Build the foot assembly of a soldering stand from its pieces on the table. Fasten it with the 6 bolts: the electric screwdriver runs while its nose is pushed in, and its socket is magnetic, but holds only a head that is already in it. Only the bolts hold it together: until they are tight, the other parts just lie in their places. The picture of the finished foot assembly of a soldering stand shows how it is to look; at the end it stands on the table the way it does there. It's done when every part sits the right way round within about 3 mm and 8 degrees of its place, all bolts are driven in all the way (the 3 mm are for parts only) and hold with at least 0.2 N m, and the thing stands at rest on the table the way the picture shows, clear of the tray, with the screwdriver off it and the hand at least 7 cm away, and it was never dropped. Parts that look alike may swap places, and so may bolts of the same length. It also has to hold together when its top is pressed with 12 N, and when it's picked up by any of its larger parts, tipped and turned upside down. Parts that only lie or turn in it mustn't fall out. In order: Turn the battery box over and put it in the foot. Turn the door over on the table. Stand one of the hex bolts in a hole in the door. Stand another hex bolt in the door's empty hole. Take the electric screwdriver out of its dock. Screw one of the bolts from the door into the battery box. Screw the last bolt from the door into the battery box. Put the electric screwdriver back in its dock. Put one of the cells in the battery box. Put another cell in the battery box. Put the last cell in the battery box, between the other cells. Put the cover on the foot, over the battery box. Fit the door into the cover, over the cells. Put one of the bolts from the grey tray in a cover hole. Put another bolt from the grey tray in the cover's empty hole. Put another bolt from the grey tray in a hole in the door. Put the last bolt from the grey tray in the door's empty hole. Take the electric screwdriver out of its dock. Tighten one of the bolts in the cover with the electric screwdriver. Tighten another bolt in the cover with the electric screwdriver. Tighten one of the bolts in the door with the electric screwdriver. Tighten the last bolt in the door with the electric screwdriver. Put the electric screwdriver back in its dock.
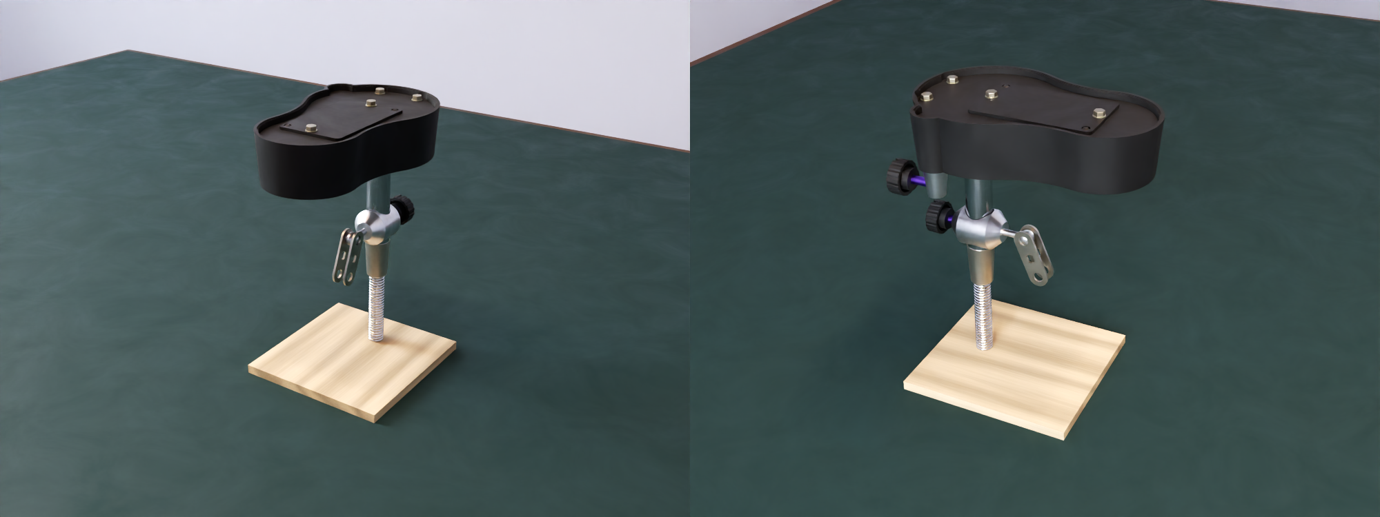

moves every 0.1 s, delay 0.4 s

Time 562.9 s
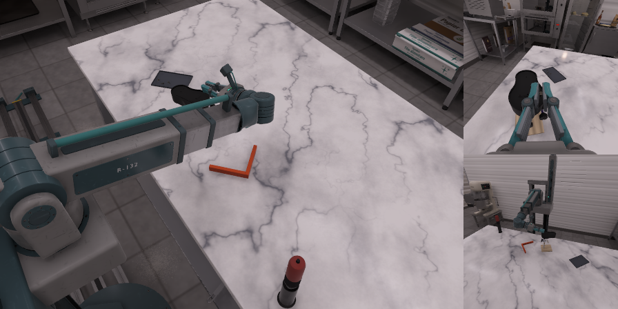C550 R476686478432525569569489572006e496666423

hold
R500502500
hold
hold
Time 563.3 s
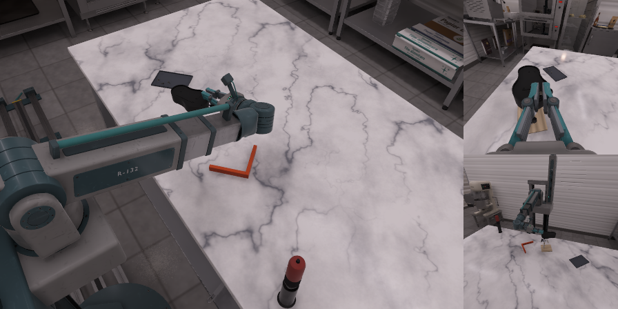C550 R476690476432524570569489571006e496669422

hold
hold
hold
hold
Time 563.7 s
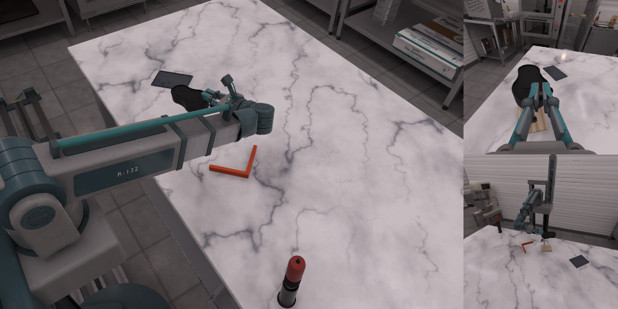C550 R476690476432525569569489571006e496669422

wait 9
R499500500501500499500
R499500500502500498500
hold
hold
hold
hold
hold
hold
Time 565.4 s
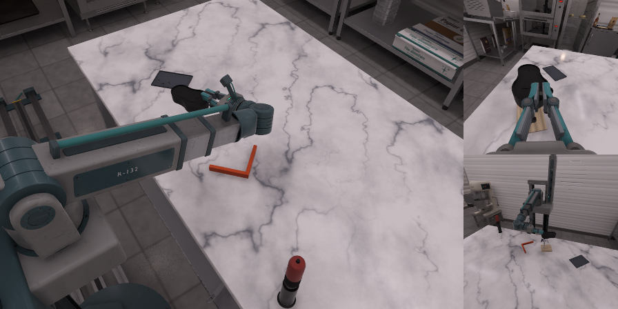C550 R476690476433525570569487571006e496669422

hold
hold
R500502500
R500505500
R500507500
R500507500
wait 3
